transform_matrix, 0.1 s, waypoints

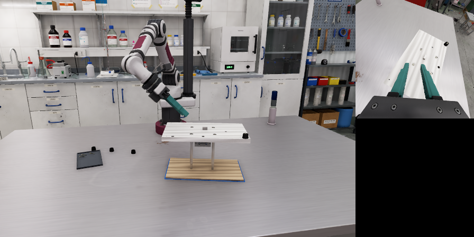R 417 -10 215, 1 71 -71, 98 13 14, 32. Camera 1274 -168 449, -95 15 -28, 16 99 -1
matrix: -0.189 0.982 0.010 0.417 0.695 0.126 0.708 -0.010 0.694 0.141 -0.706 0.215; gripper: 0.032

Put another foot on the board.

matrix: -0.251 0.967 -0.049 0.384 0.751 0.226 0.621 -0.050 0.611 0.119 -0.782 0.215
